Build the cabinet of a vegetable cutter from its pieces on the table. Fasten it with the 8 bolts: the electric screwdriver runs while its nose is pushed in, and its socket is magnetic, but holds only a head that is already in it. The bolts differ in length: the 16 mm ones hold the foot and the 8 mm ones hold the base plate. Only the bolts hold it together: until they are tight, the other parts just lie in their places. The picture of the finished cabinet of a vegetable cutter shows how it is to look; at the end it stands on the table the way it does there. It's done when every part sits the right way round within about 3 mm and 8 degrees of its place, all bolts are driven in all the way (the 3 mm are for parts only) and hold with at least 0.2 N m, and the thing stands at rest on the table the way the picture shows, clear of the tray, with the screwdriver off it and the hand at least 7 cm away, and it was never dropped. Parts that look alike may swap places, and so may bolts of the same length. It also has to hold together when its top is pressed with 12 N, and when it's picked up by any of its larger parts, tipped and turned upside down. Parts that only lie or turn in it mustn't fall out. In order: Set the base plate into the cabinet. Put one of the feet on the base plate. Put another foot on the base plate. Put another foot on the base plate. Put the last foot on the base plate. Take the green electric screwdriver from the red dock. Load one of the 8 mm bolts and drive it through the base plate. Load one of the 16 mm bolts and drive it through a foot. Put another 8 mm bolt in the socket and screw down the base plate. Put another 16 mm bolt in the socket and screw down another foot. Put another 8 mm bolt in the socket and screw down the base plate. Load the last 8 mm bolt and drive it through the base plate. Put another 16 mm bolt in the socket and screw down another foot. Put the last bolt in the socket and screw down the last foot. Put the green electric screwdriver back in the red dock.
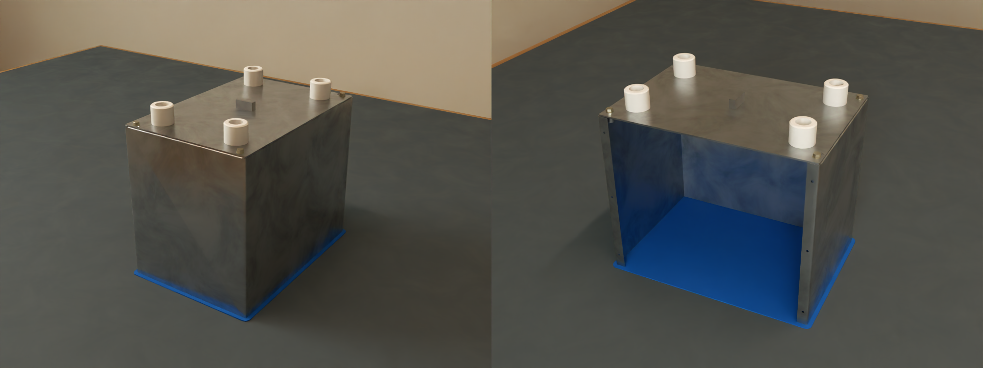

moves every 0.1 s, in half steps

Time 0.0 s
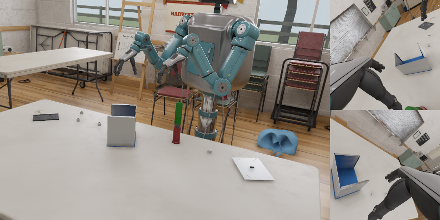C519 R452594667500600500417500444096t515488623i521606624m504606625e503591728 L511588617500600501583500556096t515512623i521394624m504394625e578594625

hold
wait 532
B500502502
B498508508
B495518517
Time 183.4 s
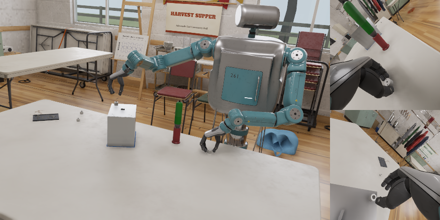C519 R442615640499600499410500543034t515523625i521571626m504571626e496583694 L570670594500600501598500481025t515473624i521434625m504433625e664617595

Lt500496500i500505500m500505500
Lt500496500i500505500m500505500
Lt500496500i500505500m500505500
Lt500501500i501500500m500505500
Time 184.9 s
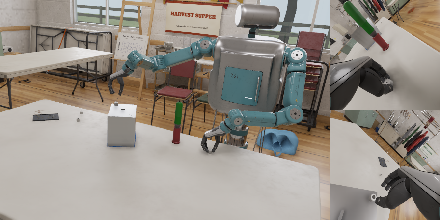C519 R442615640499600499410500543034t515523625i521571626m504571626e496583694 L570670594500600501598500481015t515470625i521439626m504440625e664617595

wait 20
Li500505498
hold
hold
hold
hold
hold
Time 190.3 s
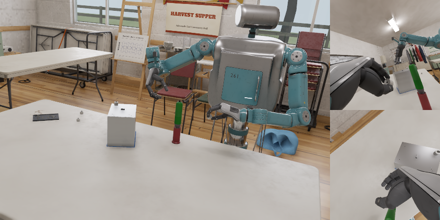C519 R506601605571550450435574482035t515522625i521572626m504572626e502592698 L564619584430555545569569523015t515470625i521439625m504440625e675620600

R572490462475488477500 L492454487523492530500t502494498
R572488462475488475500 L495452489523492530500e485510524
R570488462475488475500 L495452489523490530500
R572490460475488475500 L493452489523490530500t501494499
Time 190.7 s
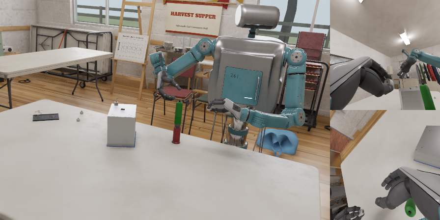C519 R520598598581530449449578465035t515522625i521572626m504572626e508602693 L562609582419534548554576537015t515470624i521439625m504440625e671623606

R574490460475488475500 L491452489523492530500
R570490462477488476500 L493452489521492528500
R561492467480490480500 L495456489521492526500
R546494475484492484500 L495466492517494522500
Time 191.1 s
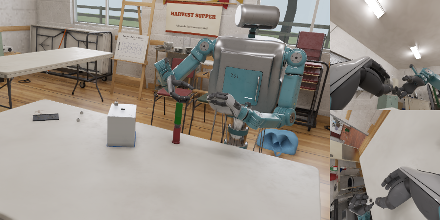C519 R535595590589507454467578447035t515522625i521572626m504572626e516610687 L560598579412508546535578553015t515470625i521439625m504440625e664625614

R525498487491496491500 L496482496509498513500
L498494498
R500500500
Lt500494499
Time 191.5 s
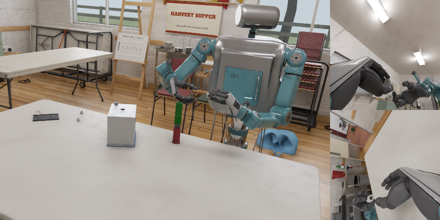C519 R540594587590499456472577442035t515522625i521572626m504572626e518612686 L560594578411498545527577558015t515470625i521439625m504440625e661625616

hold
hold
hold
Lt501494498
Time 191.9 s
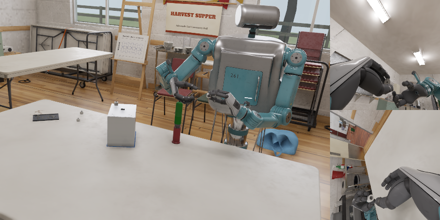C519 R540594587590499456472577442035t515522625i521572626m504572626e518612686 L560594578411498545528577558015t515470625i521439625m504440625e661625616

hold
hold
hold
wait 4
R508500495
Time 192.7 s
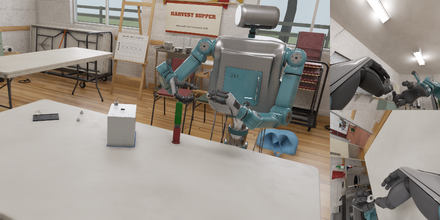C519 R540594587590499456472577442035t515522625i521572626m504572626e518612686 L560594578411498545528577558015t515470624i521439625m504440625e661625616

R525498487
R542498481
R550498478
R546498479
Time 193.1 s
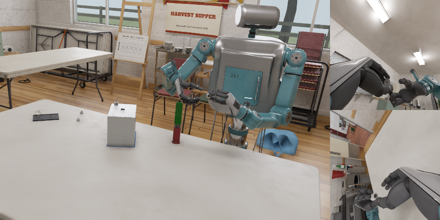C519 R547594584590499456472577442035t515522625i521572626m504572626e520613682 L560594578411498545528577558015t515470624i521439625m504440625e661625616

R536498484
R529500487
R525500489
R519500492
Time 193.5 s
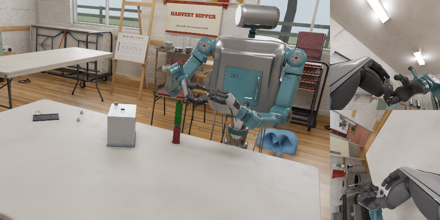C519 R554594581590499456472577442035t515522625i521572626m504572626e522614678 L560594578411498545528577558015t515470624i521439625m504440625e661625616

hold
R502500500
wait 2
R500500500
hold
Rt500505500i500494500m500495500
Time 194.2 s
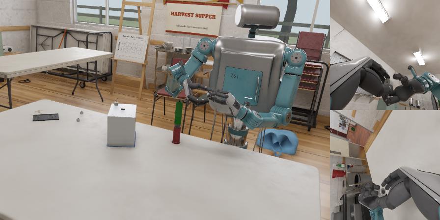C519 R555594580590499456472577442035t515522625i521572626m504572626e523615678 L560594578411498545528577558015t515470624i521439625m504440625e661625616

Rt500506500i500493500
Rt500506500i500492500m500494500
Rt500506500i500492500m500494500
Rt500505500i500492500m500494500
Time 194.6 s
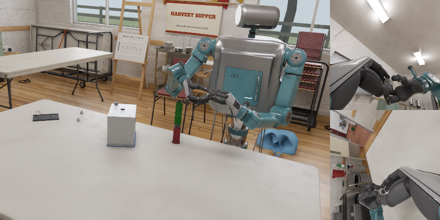C519 R555594580590499456472577442019t515529625i521563626m504564626e523615678 L560594578411498545528577558015t515470624i521439625m504440625e661625616

Rt500505500m500494500
Rt500500499i500498499m500494500
Rt500500499m500494499
Rt500505499i500492498m501499499
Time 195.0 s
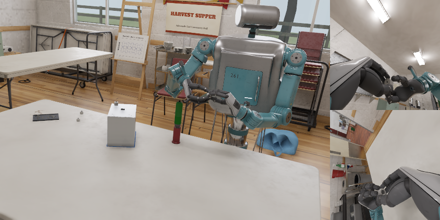C519 R555594580590499456472577442016t515529624i521561626m503559626e523615678 L560594578411498545528577558015t515470624i521439625m504440625e661625616

Rt501510498i499490498
Ri499491498
Rt500508498m500498499
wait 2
Lt500495499
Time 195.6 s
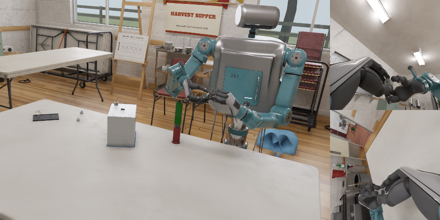C519 R555594580590499456472577442015t515530625i521561627m504560625e523615678 L560594578411498545528577558015t515470624i521439625m504440625e661625616

Lt500496499i500503499
Lt500499500i500501500m500501500
Rt501507498 Lt500501500i500499500m500499500
Lt500501500i500498500m500498500
